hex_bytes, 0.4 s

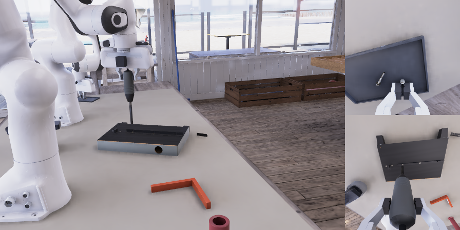R -172 223 1166, 1 100 3, 94 0 -34, 38. L -565 470 1880, 0 100 0, -85 0 52, 3. Camera 486, -1 31 95, 100 4 0

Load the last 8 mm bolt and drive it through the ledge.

800800800800800800FFF800800800800800800FE5
